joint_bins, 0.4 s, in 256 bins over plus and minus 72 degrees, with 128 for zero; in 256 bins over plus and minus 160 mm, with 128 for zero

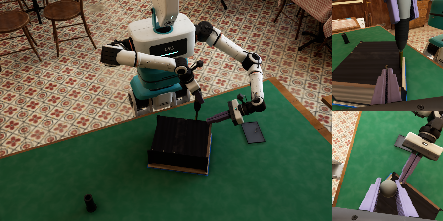R joints 124 18 -112 104 -51 51 161, 389 66 1038, -1 41 -91, 100 1 -1, 33. L joints 58 43 -66 75 -47 81 -88, 449 99 920, -31 -85 -43, -95 32 5, 2. Torso joints 359. Base. Camera 1447 -502 2160, -66 24 -71, 36 93 -2

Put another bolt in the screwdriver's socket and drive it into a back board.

128 128 128 129 128 128 128 2 119 113 134 116 138 127 115 0 128 128 128 128
